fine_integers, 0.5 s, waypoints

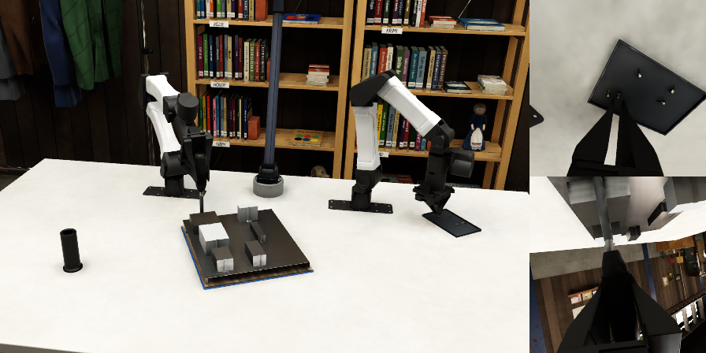R 284 -151 159, 76 49 -43, -54 84 0, 32. L 108 528 29, 1 0 -100, 63 78 1, 10. Camera 1689 208 791, -91 -12 -40, -14 99 2
28416,-15125,15934,-5755,19481,3618,3247,10807,52795,2886,10383,29534,54,1036

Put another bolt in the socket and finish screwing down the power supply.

28418,-15126,15941,-5755,19502,3614,2247,10915,52710,2111,10580,29559,-23,1036
